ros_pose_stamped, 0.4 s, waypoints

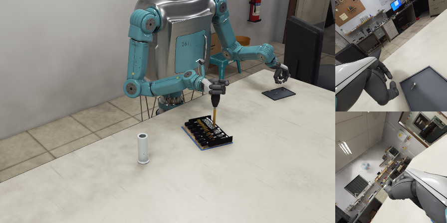R 549 -177 219, 86 50 9, 49 -87 4, 0, tips 36 63 103, 19 34 72, 5 33 71. L 428 416 18, 17 1 -99, -12 -99 -3, 2, tips 18 -34 106, 19 -60 108, 6 -43 74. Base. Camera 1350 -1232 823, -65 58 -48, 67 75 0
right_pose: {position: {x: 0.5494, y: -0.1770, z: 0.2189}, orientation: {x: -0.649, y: -0.186, z: -0.716, w: 0.176}}
right_gripper: {position: 0.0000}
right_thumb: {thumb_x: 0.0359, thumb_y: 0.0629, thumb_z: 0.1026}
right_index: {index_x: 0.0195, index_y: 0.0344, index_z: 0.0722}
right_middle: {middle_x: 0.0054, middle_y: 0.0335, middle_z: 0.0712}
left_pose: {position: {x: 0.4285, y: 0.4163, z: 0.0180}, orientation: {x: -0.994, y: 0.063, z: -0.086, w: 0.009}}
left_gripper: {position: 0.0024}
left_thumb: {thumb_x: 0.0181, thumb_y: -0.0342, thumb_z: 0.1064}
left_index: {index_x: 0.0186, index_y: -0.0599, index_z: 0.1078}
left_middle: {middle_x: 0.0063, middle_y: -0.0434, middle_z: 0.0738}
base: {forward: 0.0000, left: 0.0000, turn_left: 0.000}

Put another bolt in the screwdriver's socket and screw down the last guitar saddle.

right_pose: {position: {x: 0.5497, y: -0.1774, z: 0.2144}, orientation: {x: -0.651, y: -0.187, z: -0.714, w: 0.176}}
right_thumb: {thumb_x: 0.0340, thumb_y: 0.0654, thumb_z: 0.1013}
right_index: {index_x: 0.0218, index_y: 0.0445, index_z: 0.0563}
right_middle: {middle_x: 0.0063, middle_y: 0.0437, middle_z: 0.0564}
left_pose: {position: {x: 0.4284, y: 0.4164, z: 0.0180}, orientation: {x: -0.994, y: 0.063, z: -0.086, w: 0.009}}
left_thumb: {thumb_x: 0.0182, thumb_y: -0.0348, thumb_z: 0.1065}
left_index: {index_x: 0.0187, index_y: -0.0592, index_z: 0.1079}
left_middle: {middle_x: 0.0063, middle_y: -0.0437, middle_z: 0.0736}
